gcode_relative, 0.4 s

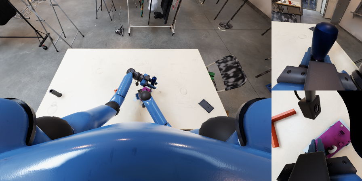R 445 -28 46, 46 18 -87, 37 -93 0, 9. L 470 -161 164, -32 -88 -34, -94 34 1, 35. Base. Head 0 63. Camera 94 0 821, 45 0 -89, 0 -100 0

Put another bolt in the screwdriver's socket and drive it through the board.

T1 G91 G1 X1.7 Y1.0 Z-5.8 A-0.1 B-0.3 C0.5 S9.5
T2 G91 G1 X0.4 Y-0.3 Z-0.1 A0.0 B0.0 C0.0 S0.6
